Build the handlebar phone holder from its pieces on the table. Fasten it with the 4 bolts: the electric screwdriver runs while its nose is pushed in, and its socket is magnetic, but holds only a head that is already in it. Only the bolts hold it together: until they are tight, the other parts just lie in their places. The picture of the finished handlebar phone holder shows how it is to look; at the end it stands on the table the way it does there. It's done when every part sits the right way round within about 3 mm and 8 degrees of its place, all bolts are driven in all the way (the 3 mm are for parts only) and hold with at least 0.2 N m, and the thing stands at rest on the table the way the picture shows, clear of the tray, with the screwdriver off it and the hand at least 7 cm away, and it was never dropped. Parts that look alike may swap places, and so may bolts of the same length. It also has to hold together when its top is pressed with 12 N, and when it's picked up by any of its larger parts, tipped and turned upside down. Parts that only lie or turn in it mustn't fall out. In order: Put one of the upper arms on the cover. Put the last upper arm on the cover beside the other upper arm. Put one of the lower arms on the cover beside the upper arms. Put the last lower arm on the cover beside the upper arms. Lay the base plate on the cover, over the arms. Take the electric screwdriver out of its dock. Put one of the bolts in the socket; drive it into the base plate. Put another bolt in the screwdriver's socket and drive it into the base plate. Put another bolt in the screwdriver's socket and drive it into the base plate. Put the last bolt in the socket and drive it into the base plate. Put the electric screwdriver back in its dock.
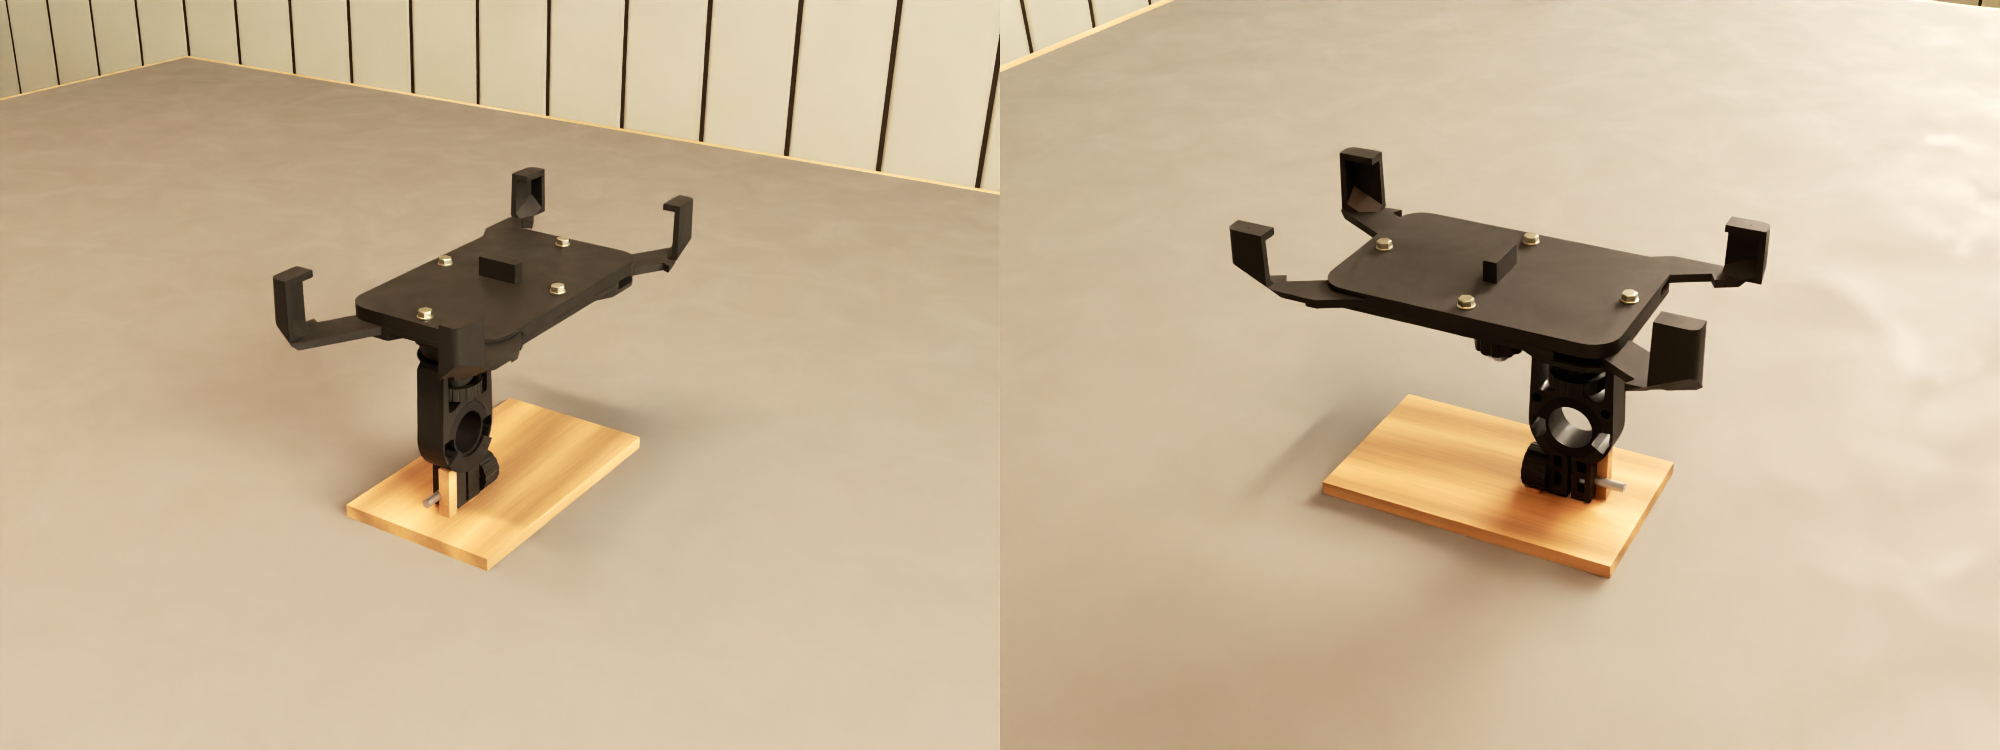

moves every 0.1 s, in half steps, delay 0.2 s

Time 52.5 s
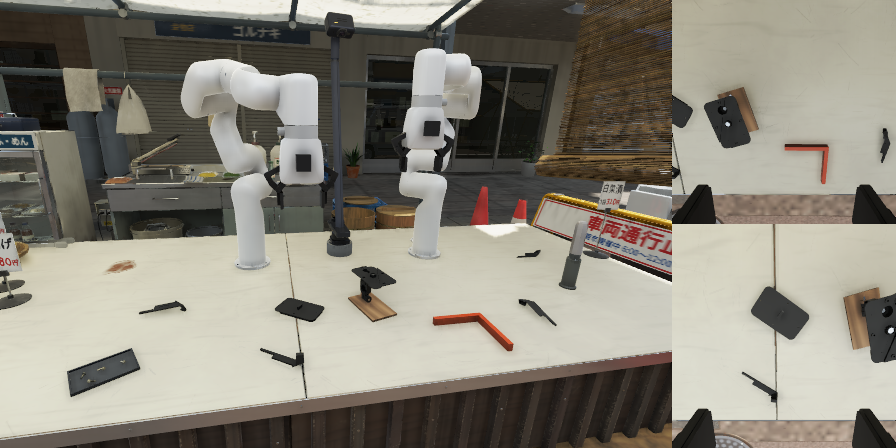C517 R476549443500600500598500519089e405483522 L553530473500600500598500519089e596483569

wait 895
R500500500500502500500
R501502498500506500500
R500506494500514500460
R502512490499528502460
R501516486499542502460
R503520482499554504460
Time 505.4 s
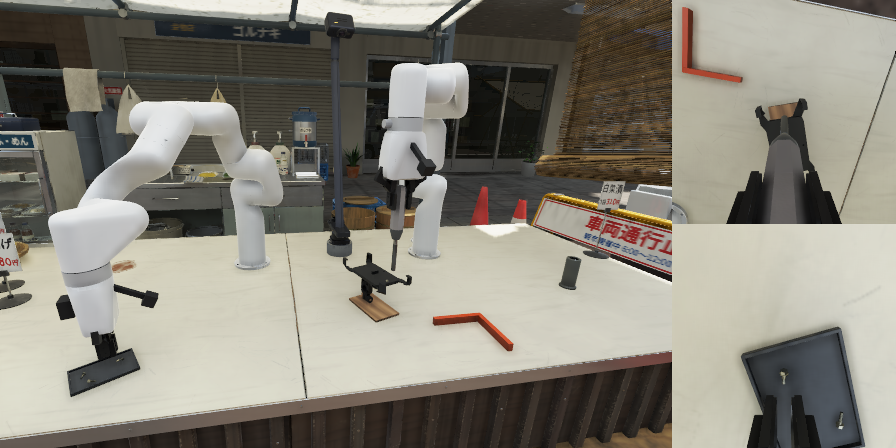C517 R381614394501600500541500409010e410499480 L533544438499600500406499465030e574485536

R505516504496504511500
R504514501497502507500
R500510500
R502510501
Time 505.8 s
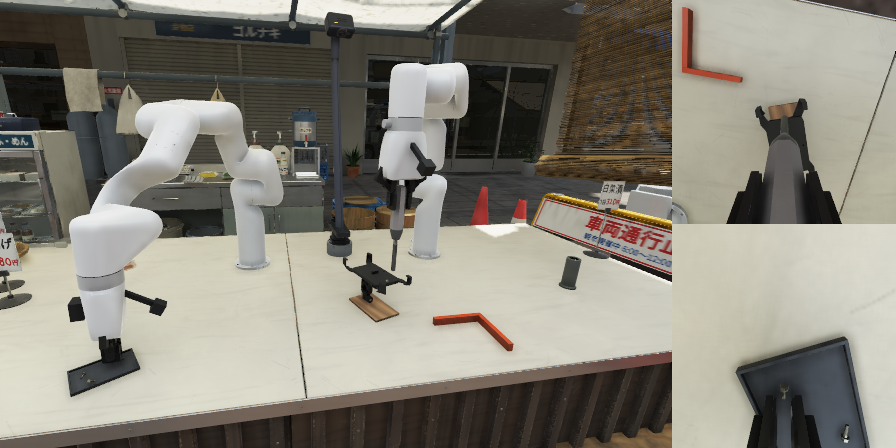C517 R381616394494600497539500408010e413498480 L533544438499600500406499465030e574485536

R502506501
R500504500
hold
R500504500
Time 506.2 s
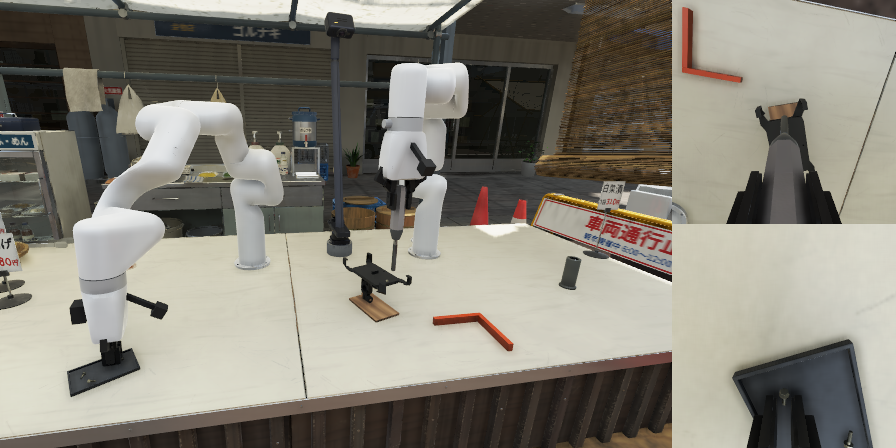C517 R382618394493600497539500408010e413499479 L533544438499600500406499465030e574485536

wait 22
R500504500498500499495
R500504500498500499495
R500504500500500500495
R503502499500500500494
hold
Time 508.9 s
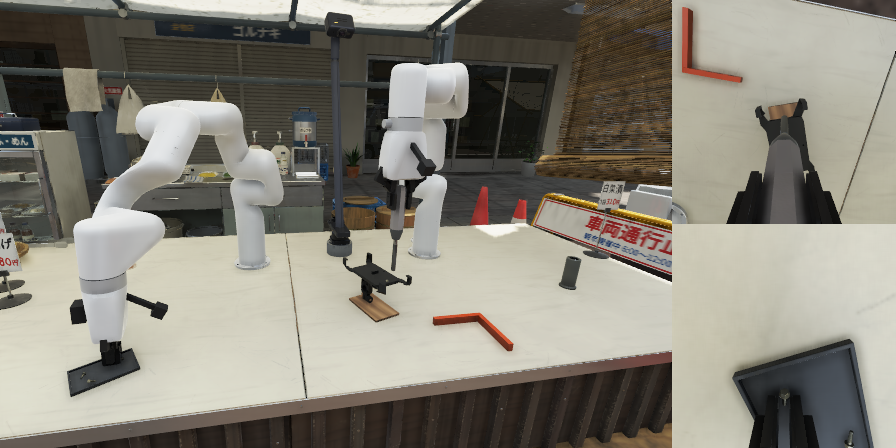C517 R381618394493600497539500408003e413499479 L533544438499600500406499465030e574485536

hold
hold
hold
R500502500
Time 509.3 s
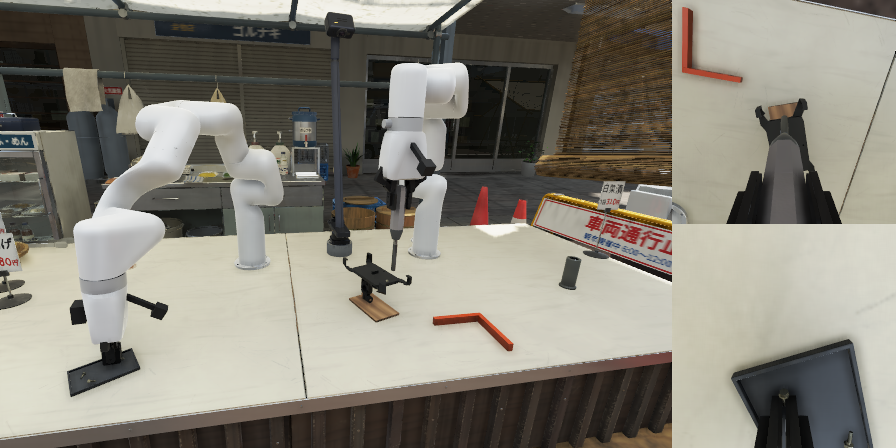C517 R382618394494600497539500408002e413499479 L533544438499600500406499465030e574485536

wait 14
R500496500 L503498503499502504500
R500490500 L508498507497504507500
R502476501 L516496513495510517500
R507466503501500498500 L524496522492516525500
R520460508502502494500 L533496530489520534500
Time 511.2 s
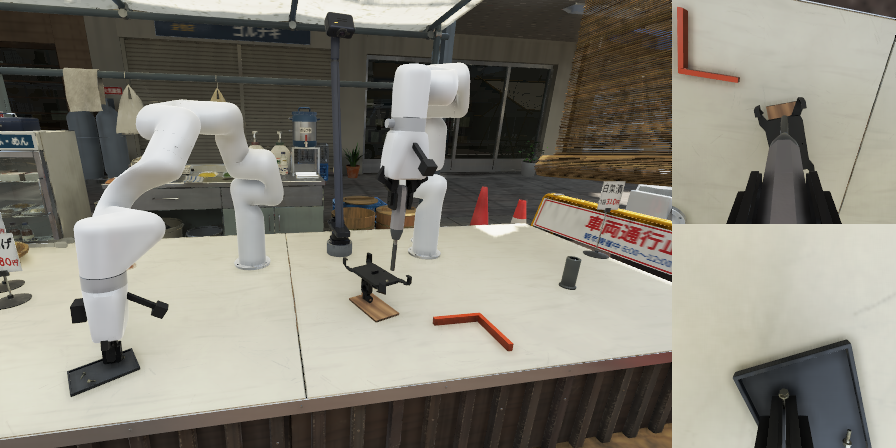C517 R382616395493600497539500408002e413498480 L534544439493600498405493469030e577483540

R535458514502502490500 L535494537486524542500
R554460521503502488500 L543494538484526545500e566496578
R569468527504504484500 L540494540482526545500
R586476534505504481500 L535496535483522538500
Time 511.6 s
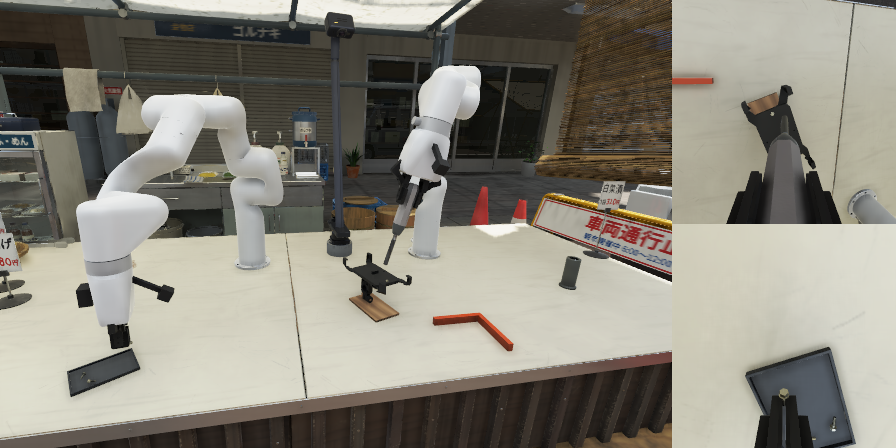C517 R389607397499600498537498407002e414493486 L542543446465593492408464487030e589481555

R591476536504504480500 L529496531486518531500
R593478537504504480500 L520494521489512522500
R595480537506504479500 L514496514494508515500
R591480536506504479500 L506496507497504507500
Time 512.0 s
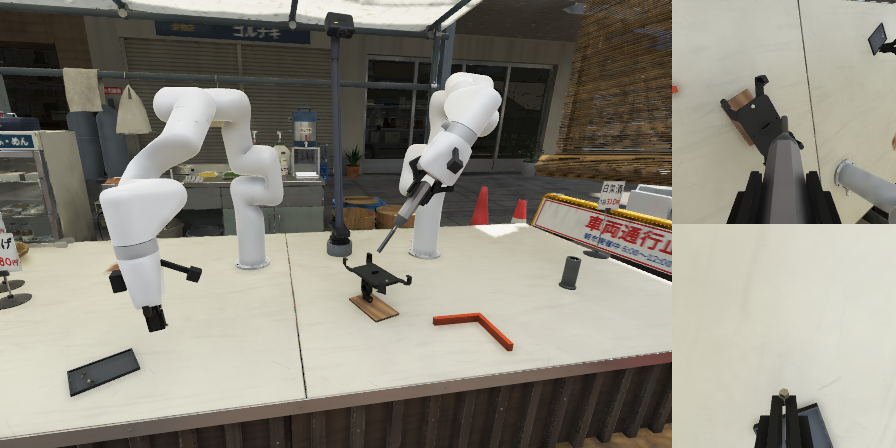C517 R408602405513599501534496406002e417488494 L548542452444582488418444503030e598482565

R589480537506504479500
R592480539506504479500
R592478539506504479500
R593478537506504479500
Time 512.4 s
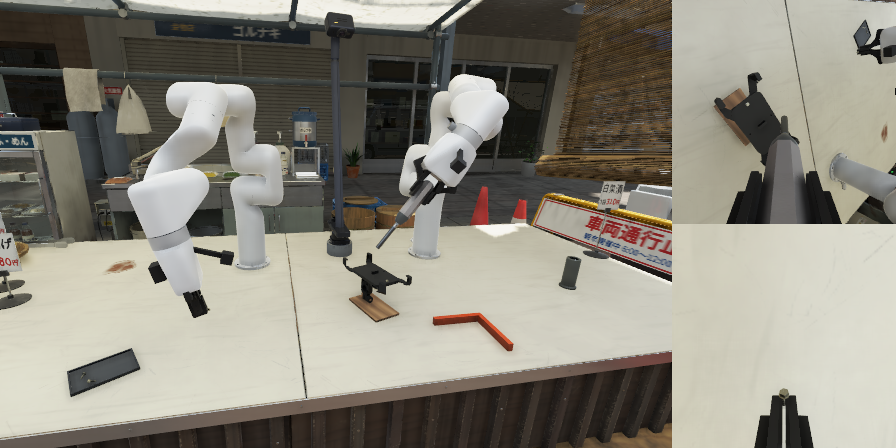C517 R427598413527596504531495405002e420485501 L549542453441580488419441506030e599483566

R596476536506504479500
R593478537506504479500
R589478537506504479500
R591478536506504479500
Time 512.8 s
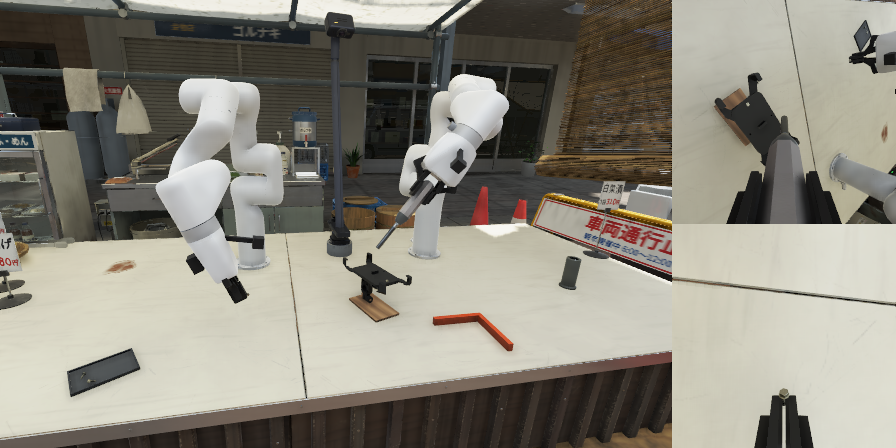C517 R447593421541591507527495404002e422483508 L549542453441580488419441505030e599483566

R589478535506504479500
R589478535506504479500
R593476537506502479500
R594476535506504479500
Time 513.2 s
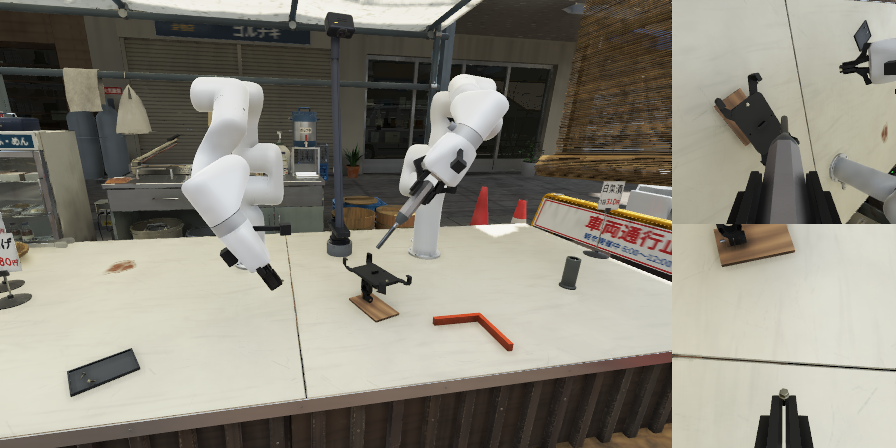C517 R466589428555583510524496403002e424482513 L549542453441580488419441505030e599483566

R592478539508504480500
R591478536506504479500
R591478536506502479500
R587482534507502481500
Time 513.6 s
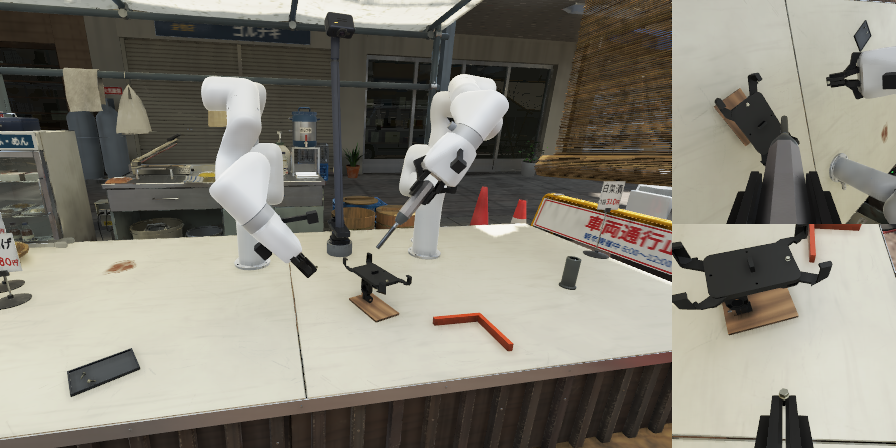C517 R486584436566574512521497402002e426482516 L549542453441580488419441505030e599483566

R584482531507502483500
R571488526504502484500
R562492522503502488500
R549498517503502493500 L500498500499500502500
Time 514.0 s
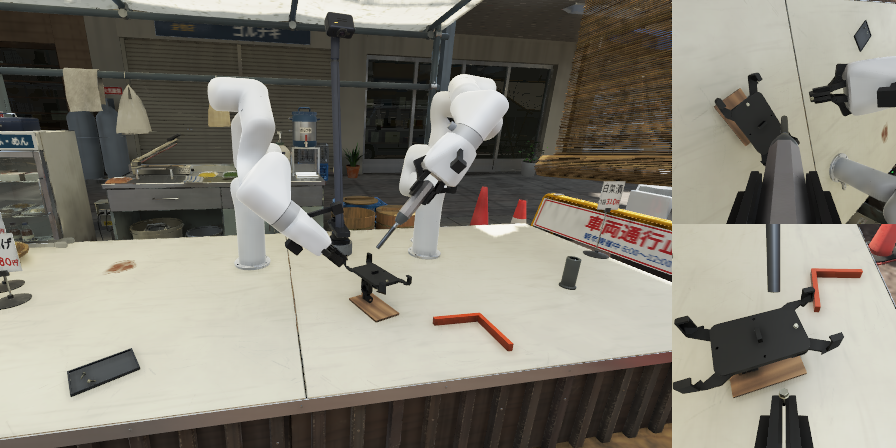C517 R503580443575564515520500402002e428482516 L549542453441580488419441505030e599483566

R541500512
R530504505
R529504507
R524506505
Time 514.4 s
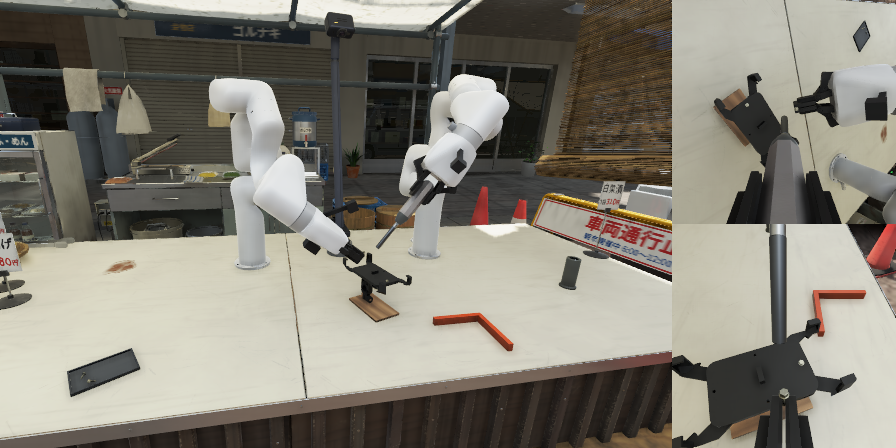C517 R512580446577561515519500402002e429482515 L549542453441580488420441506030e599483566

R520504504
R516502504
R508500501
R503500499
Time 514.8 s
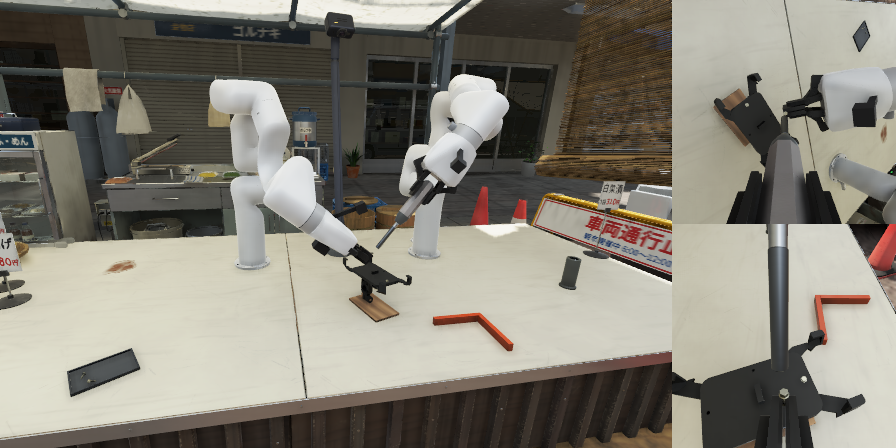C517 R517581447577562515519500402002e430482513 L549542453441580488420441506030e599483566

hold
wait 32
L503502499
L507512498500500506500
L512520498500500511500
